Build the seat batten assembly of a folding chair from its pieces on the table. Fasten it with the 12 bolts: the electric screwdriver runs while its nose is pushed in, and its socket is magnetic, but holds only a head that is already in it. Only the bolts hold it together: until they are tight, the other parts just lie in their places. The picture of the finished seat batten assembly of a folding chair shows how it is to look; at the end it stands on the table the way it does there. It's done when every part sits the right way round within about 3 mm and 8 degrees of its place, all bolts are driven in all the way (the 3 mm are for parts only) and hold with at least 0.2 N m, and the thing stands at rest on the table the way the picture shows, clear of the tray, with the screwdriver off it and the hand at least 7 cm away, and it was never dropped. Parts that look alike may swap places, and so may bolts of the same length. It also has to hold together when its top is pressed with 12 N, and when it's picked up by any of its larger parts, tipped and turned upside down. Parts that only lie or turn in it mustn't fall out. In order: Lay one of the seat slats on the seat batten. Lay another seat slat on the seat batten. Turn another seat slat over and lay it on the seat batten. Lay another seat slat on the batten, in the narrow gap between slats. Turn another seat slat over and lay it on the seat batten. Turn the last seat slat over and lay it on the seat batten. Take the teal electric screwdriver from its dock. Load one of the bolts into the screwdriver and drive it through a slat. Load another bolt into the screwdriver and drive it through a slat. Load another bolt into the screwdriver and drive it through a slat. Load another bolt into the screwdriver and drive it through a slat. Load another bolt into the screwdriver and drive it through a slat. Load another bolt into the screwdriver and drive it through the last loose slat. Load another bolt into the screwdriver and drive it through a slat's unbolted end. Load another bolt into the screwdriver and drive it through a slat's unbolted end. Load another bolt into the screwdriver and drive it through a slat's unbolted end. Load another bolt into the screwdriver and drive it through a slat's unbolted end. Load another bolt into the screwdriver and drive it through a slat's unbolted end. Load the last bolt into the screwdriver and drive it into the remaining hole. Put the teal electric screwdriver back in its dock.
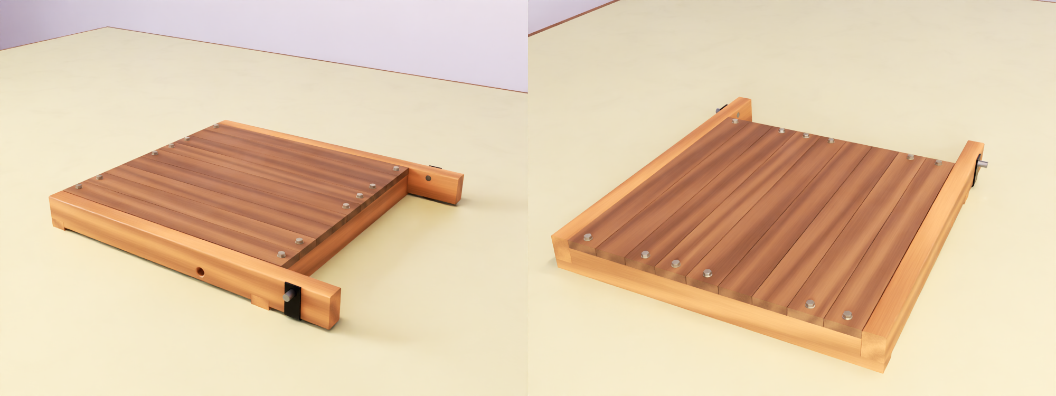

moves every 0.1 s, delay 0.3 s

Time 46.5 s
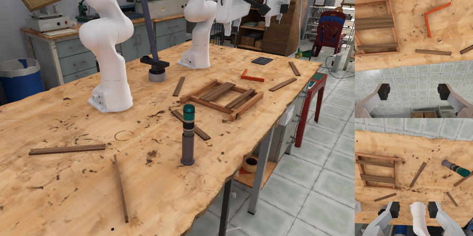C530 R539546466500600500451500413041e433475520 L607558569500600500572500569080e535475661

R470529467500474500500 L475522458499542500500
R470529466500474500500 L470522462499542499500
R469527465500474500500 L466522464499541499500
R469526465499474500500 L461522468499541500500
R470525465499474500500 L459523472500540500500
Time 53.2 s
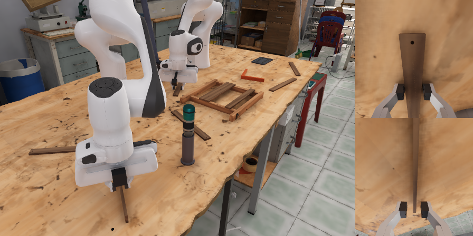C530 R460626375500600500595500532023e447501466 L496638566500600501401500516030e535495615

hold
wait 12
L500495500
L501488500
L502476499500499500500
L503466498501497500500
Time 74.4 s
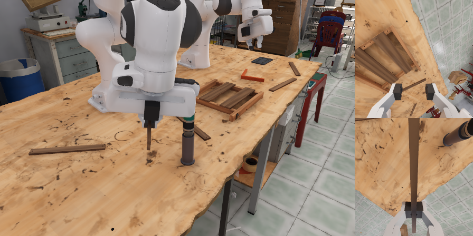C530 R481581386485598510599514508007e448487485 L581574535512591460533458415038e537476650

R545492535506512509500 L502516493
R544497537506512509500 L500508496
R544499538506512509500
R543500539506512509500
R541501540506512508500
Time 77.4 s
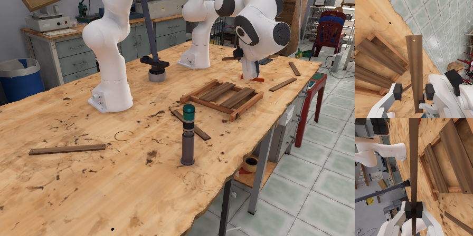C530 R560581516478551583512586450007e475493507 L584574529512587452522450416038e540478646

R500500500
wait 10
L500501499
L500506498499499501500
L500512497499497502500
L499517495499496503500
L498517493498496502500
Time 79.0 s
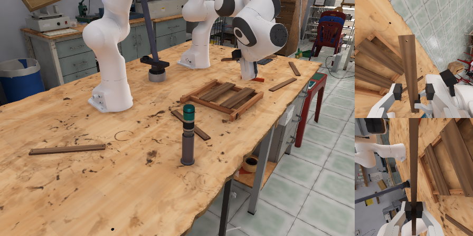C530 R559582518478551583513586450007e474492507 L584574529512587452522450416038e540478646

L499515494
L501510496
L501504498500500500500
L500502499
hold
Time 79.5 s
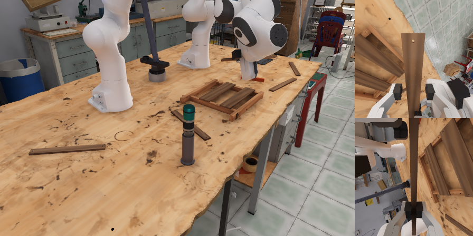C530 R559582518478551583513586450007e474492507 L584582527512586450528449418038e543480640

hold
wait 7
L500499501
hold
L500499501
hold
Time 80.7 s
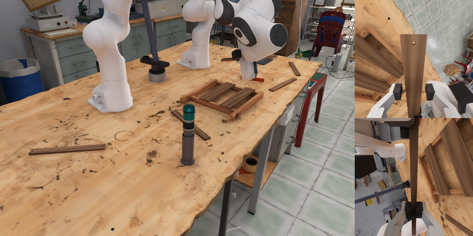C530 R559582518478551583512586450007e474492507 L584583526512586450528449418038e544481639

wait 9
L500501499
hold
hold
hold
hold
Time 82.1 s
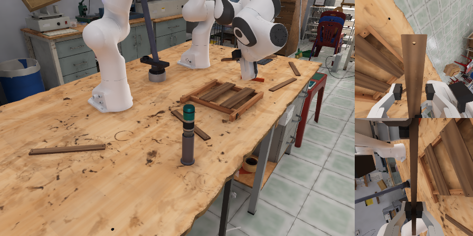C530 R559582518478551583513586450007e474492507 L584583526512586450528449419038e544481639

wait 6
L500500500500500500496
hold
hold
L500500500500500500496
hold
L500500500500500500496
hold
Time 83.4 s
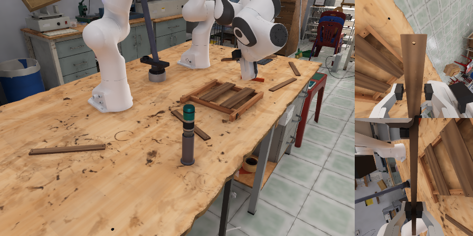C530 R559582518478551583513586450007e474492507 L584583526512586450528449418034e544481639

L500500500500500500496
hold
hold
hold
L500500500500500500506
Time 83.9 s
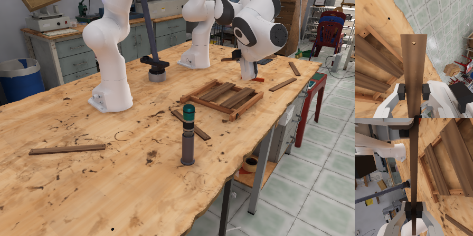C530 R559582518478551583512586450007e474492507 L584583526512586450528449418026e544481639

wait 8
R500500500501500500515
hold
R500500500500500500500
hold
hold
hold
hold
hold
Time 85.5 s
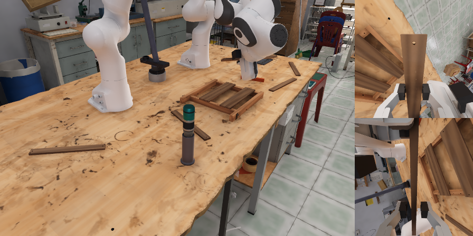C530 R559582518478551583512586451022e474492507 L584583526512586450528449418026e544481639

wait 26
R500500499 L500500501
R502497494 L499503506
R504492487 L497507512
R503485475499500500500 L492514519502497502500
R499480467498500500516 L487520523506493504500
R484477466495500499500 L481527524511487507500
R467478472492500498500 L476531523515483510500
R457479478490500497500 L474534522517481511500
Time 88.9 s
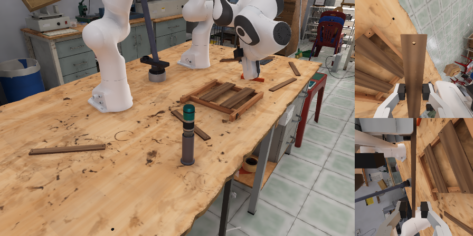C530 R560579513478551583512586450022e475493506 L582586531512587451530450419026e543480640

R453481479490500497500 L474535523517480511500e494504489
R453480480489499497500 L474536523517480511500
R454479481489499498500 L474536521516481511500
R455481481489501498500 L482538515513485508500
R454484479489502499500 L488539508508491505500
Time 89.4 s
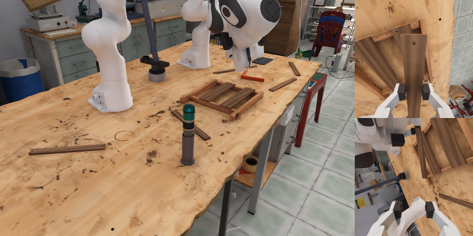C530 R544568498481563576515578439038e459483507 L571602543507597478561478424026e540481638

R453486476488505499500 L495535504504496503500
R453488477487508500500 L498528501
R452490476487512501500e446498518 L499519499
R452492477487515501500 L500513500
R452494477486518502500 L500506500
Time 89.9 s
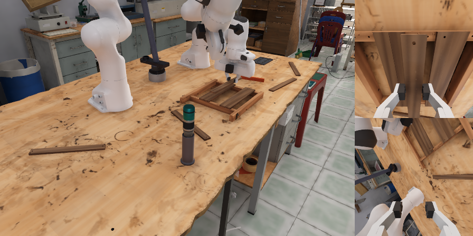C530 R520559487486577562515564424038e434475515 L562622550498600498578501438026e541487626

R453496477486521502500
R452497477486523502500
R449497477486525503500
R448498477486527504500
R449499477487529505500
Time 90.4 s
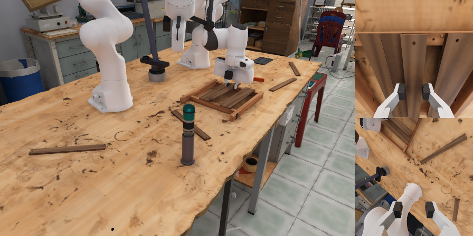C530 R496555475501590544489544411038e407476527 L562628550497600498578501438026e542490621

R450499477489531506500
R451500477490533507500
R452501477491535508500
R453501478492537509500
R454500478494539509500
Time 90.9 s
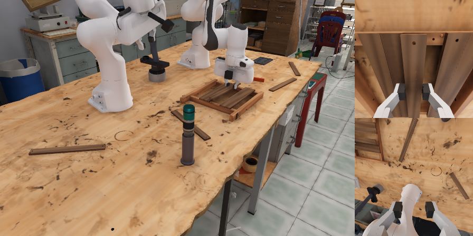C530 R469554462511598519443522421038e393485548 L562628550497600498578501438026e542490622

R455499478496540508500
R457500478497542506500
R460502479498543504500
R463505482499543503500
R465508485500543502500
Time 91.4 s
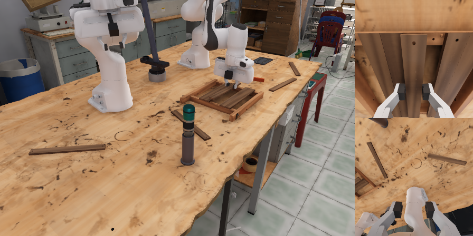C530 R445554451504600502404504474038e402488562 L562628550497600498578501438026e542490622

R469520487500542501500
R474534488500539501500
R481546491500532501500
R487551494500525500500
R491553496499521500500
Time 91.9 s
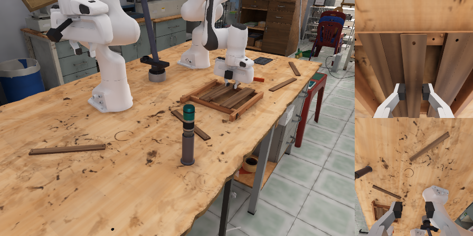C530 R426558442500600500413500550038e416484560 L562628550497600498578501438026e542490622

R492553496499520501500
R492554496499520501500
R492555496500520500500
R491556495500519500500
R491556493499519500500
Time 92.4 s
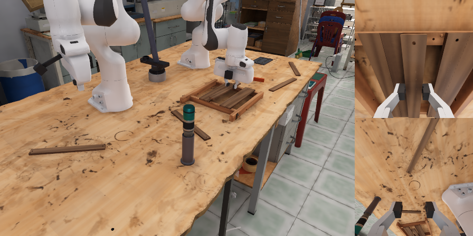C530 R418583438500600500446500584038e422477544 L562628550497600498578501438026e542490622

R492554494499517500500
R494550496500513500500
R497542498500508501500
R499534500
R500524500
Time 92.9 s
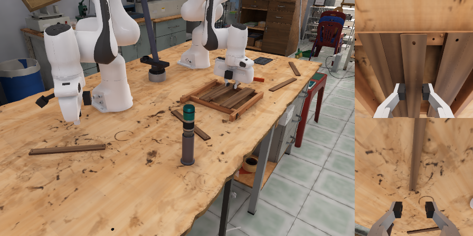C530 R414612436500600500479500598038e423475512 L562628550497600498578501438026e542490622

R499516501499500500500
R500508500
hold
hold
hold
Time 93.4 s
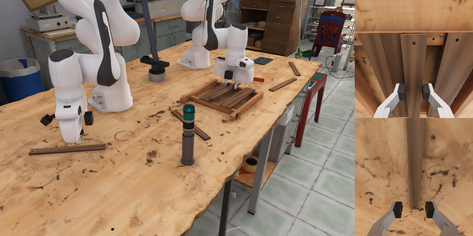C530 R413627435500600500486500599038e423480491 L562628550497600498578501438026e542490622

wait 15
L501502499
L501506499500500499500
L501508499501500499500
L500506499501500499500
L500503500501500499500
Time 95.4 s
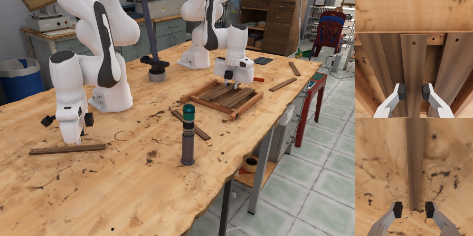C530 R413628435500600499486501599038e423481490 L562628550497600498578501438026e542490621

L499501502
hold
hold
hold
hold
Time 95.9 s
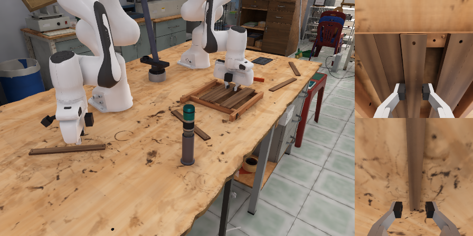C530 R413628435500600499486501599038e423481490 L562631550499600499578500438026e542492619

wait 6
L500500500500500500514
L500500500500500500507
hold
hold
hold
hold
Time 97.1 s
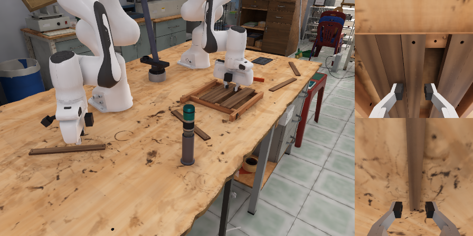C530 R413628435500600499486501599038e423481490 L562631550499600499578500438034e542491619

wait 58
R498501500
R493504500
R486507499
R479511497
R475515496
R477517497
R484517498
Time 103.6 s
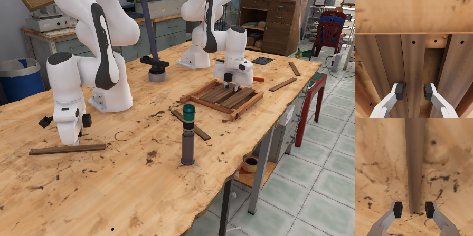C530 R410629435500600499486501599038e422482488 L562631550499600499578500438033e542491619

R492514500
R497511501
R500506500
hold
hold
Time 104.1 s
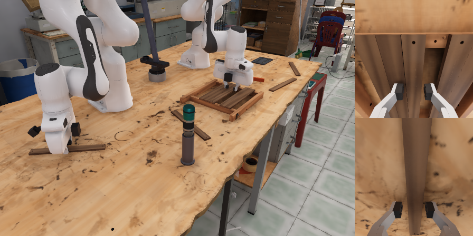C530 R400637434500600500486500599038e415488479 L562631550499600499578500438033e542491619

hold
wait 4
R500500500500500500496
hold
R500500500500500500496
hold
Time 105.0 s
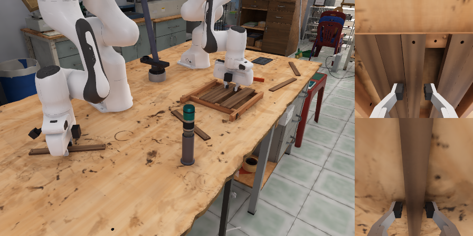C530 R400639434500600499486501599038e415489477 L562631550499600499578500438033e542492619

R500500500500500500496
hold
R500500500500500500496
hold
hold
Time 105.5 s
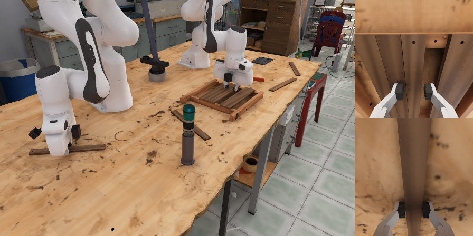C530 R400639434500600499486501599027e415489477 L562631550499600499578500438033e542491619

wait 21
R500496500 L500496500
R500489500 L500489500
R501477500 L500478500500499500500
R503466501501500500500 L500468502499499502500
R512461505503500498500 L502463501496498506505
R527466513506499495500 L506467499491496512500
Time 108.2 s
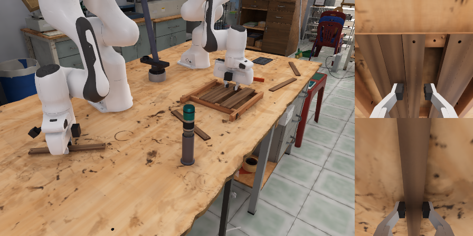C530 R400637434500600499486501599026e416487479 L562629550499600499578500438033e542490621

R540474519508498492500 L509473496487494517500
R547481522509498491500 L510478495486493520500
R550484523510498491500 L509480494486493520500
R551486525510498491500 L508481494486493520500
R550484525510498490500 L508479494485493520500
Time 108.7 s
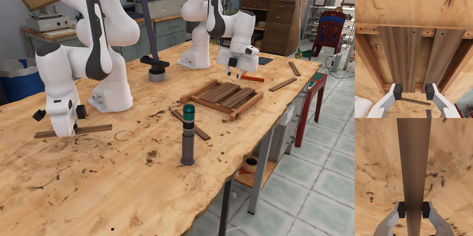C530 R410621438505600506485495599026e422477501 L564613550485598487581505442038e543483634

R549483526510498490500 L510478494485493520500
R549482525510498490500 L511477495485493520500
R549483525510498490500e506499522 L511477496485493520500
R549484524510498490500 L511477496485493520500
R549485523509498490500 L511478496485493520500
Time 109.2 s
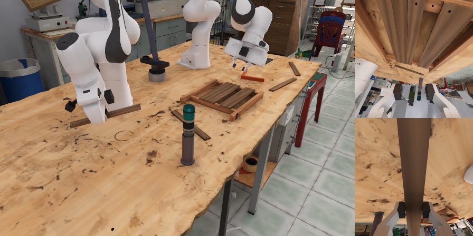C530 R435613451520595522480482596026e426474516 L568602546456580459584520449038e547481640

R549485523509498489500 L511478497485493520500
R549484524510498489500 L511478497485493520500
R549483524510498490500 L511479496485493521500
R549484524510499490500 L511479496485493521500e513506495
R549484524510499490500 L509480495486493520500
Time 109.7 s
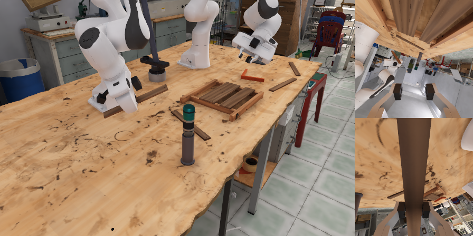C530 R461605464533586538473470592026e427474525 L573590544441547435580535452038e551481643

R547484523510498490500 L506480491486494517500
R546483522509498490500 L500486486489496514500
R545484521510499490500 L491493481494498508500
R546484522510499490500 L486499481
R548483524510498490500 L488501485
